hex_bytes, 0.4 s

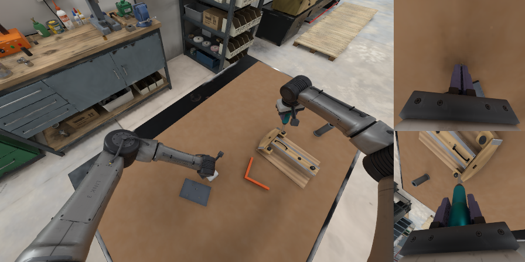R 433 508 385, 38 93 1, -93 38 -1, 34. L 67 730 160, 15 99 4, 60 -6 -80, 2. Base. Head 0 60. Camera 765, 0 87 50, 100 0 0

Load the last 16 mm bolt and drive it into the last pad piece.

A09AF761870A7E6804FFFB0288979A614D5F787FEE800800800800800
